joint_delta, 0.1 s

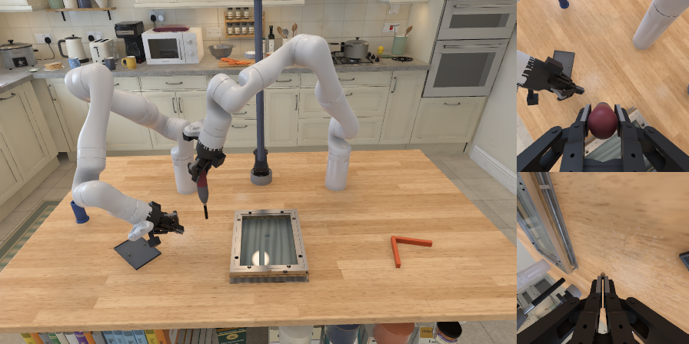R joints -27 50 -18 96 -16 68 27, 422 -293 84, -38 56 -74, -3 -81 -59, 2. L joints 46 39 -2 61 -25 75 -97, 379 -199 273, -24 -35 -90, -82 57 0, 34. Camera 1246 -21 798, -86 1 -52, 2 100 -2

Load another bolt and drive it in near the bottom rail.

R469536449485519520627498 L500500500498500502499466
